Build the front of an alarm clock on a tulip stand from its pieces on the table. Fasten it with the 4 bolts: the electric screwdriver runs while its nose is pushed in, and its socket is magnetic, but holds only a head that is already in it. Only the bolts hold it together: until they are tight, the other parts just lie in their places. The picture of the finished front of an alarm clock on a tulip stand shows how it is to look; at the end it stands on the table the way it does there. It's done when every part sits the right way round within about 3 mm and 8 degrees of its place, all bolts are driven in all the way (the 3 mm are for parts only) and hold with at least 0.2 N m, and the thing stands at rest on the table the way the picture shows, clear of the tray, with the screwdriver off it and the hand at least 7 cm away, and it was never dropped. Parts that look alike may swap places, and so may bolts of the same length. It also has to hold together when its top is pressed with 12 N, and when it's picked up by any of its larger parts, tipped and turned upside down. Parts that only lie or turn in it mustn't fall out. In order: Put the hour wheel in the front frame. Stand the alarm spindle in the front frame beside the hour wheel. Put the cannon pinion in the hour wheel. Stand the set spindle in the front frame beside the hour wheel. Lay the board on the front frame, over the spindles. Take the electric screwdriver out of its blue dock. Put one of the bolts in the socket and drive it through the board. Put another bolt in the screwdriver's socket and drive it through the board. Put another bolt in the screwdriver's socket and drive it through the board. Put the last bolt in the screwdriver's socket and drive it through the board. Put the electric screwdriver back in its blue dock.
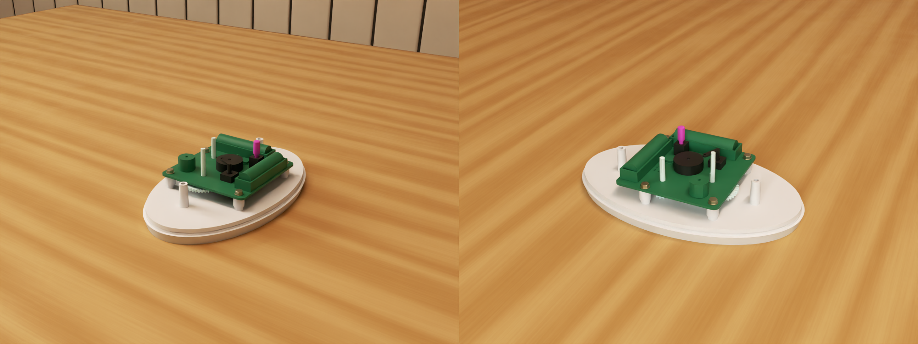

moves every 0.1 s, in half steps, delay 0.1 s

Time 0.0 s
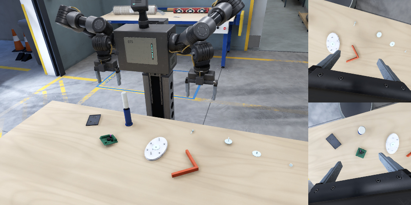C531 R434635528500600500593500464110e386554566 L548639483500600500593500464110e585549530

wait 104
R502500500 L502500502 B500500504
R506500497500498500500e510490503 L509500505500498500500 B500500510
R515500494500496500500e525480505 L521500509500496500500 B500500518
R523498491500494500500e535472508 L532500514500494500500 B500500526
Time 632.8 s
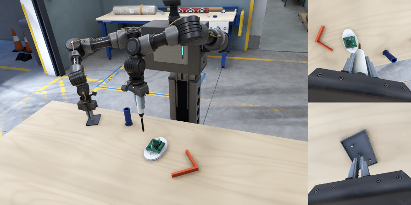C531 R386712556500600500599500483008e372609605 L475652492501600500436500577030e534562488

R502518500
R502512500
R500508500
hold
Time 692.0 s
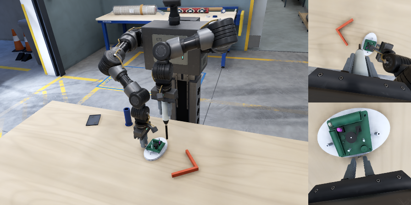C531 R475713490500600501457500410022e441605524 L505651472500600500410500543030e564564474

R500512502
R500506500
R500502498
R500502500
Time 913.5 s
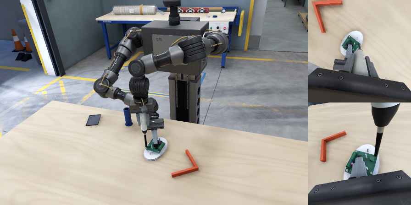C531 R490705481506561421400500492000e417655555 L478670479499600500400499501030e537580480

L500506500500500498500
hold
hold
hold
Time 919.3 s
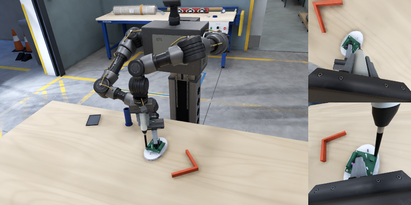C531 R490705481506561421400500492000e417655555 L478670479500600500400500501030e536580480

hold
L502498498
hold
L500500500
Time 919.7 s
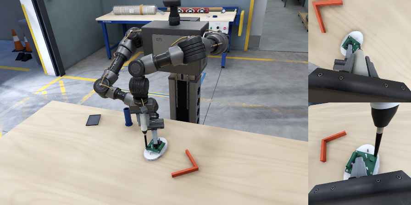C531 R490705481506561421400500492000e417655555 L478670479500600500400500501030e536580480

L500502500
hold
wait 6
L500502500
L500506500
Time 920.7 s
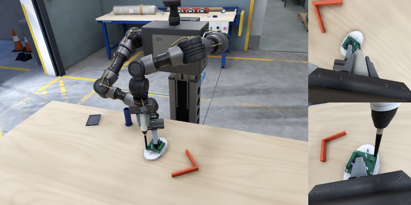C531 R490705481506561421400500492000e417655555 L478671479500600500400500501030e536580480

L500508500
L500510500
hold
hold
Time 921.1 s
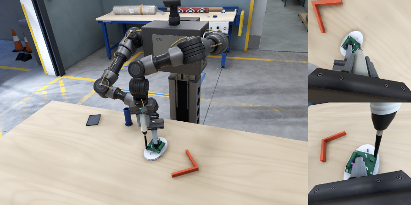C531 R490705481506561421400500492000e417655555 L478672479500600500400500501030e536581480

hold
L500508498
hold
hold
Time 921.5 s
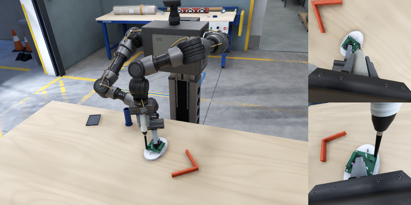C531 R491705481506561421400500492000e417655555 L478672479500600500400500501030e536581480

L502508498
hold
L500508498
hold
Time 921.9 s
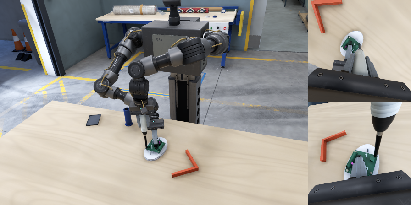C531 R491705481506561421400500492000e417655555 L478672479500600500400500501030e536581480

L500510498
hold
hold
hold
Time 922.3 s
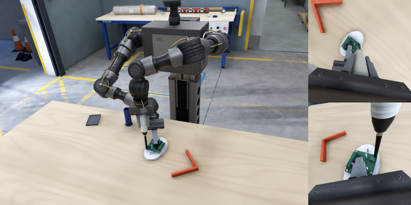C531 R491705481506561421400500492000e417655555 L478672479500600500400500501030e536582480

hold
hold
hold
L500510500
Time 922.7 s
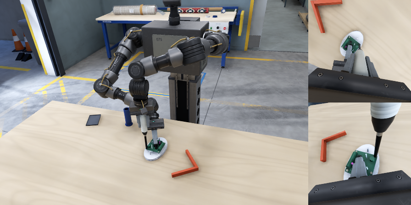C531 R491705481506561421400500492000e417655555 L478672479500600500400500501030e536582480

hold
hold
hold
hold
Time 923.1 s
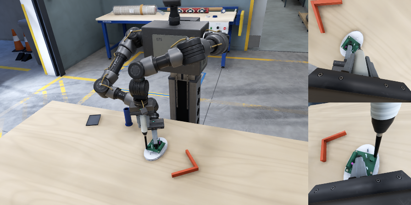C531 R491705481506561421400500492000e417655555 L478673479500600500400500501030e536582480

hold
L500510498
hold
hold
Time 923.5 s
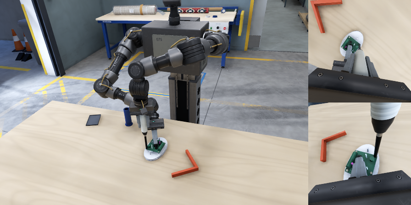C531 R491705481506561421400500492000e417655555 L478673479500600500400500501030e535582480

hold
L500510500
hold
hold
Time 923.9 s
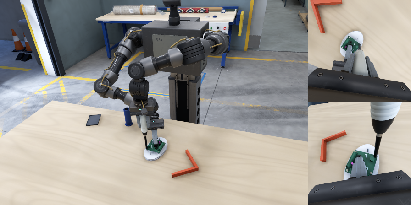C531 R491705481506561421400500492000e417655555 L478673479500600499400500501030e535582480

hold
hold
hold
L500510498
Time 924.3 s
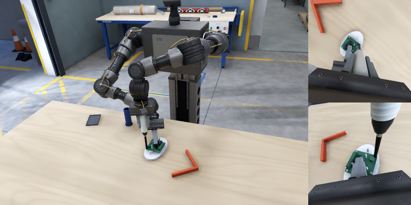C531 R491705481506561421400500492000e417655555 L478673479500600500400500501030e535582480

hold
hold
hold
L500510500
hold
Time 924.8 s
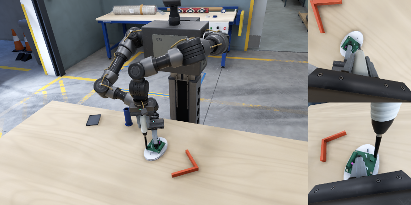C531 R491705481506561421400500492000e417655555 L478673479500600500400500501030e535582480

hold
hold
hold
hold
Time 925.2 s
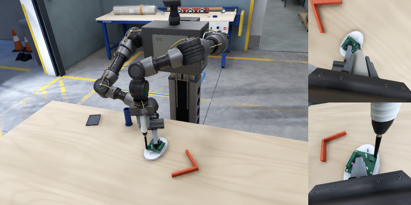C531 R491705481506561421400500492000e417655555 L478673479500600500400500501030e535582480

Le512600477
hold
hold
hold
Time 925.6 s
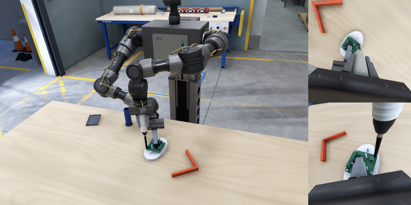C531 R490705481506561421400500492000e417654555 L478673479501600499400501501030e537594477

hold
hold
hold
hold
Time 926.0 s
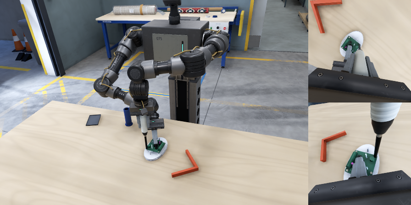C531 R490705481506561421400500492000e418654555 L478673479500600499400500501030e537594477

hold
hold
hold
hold
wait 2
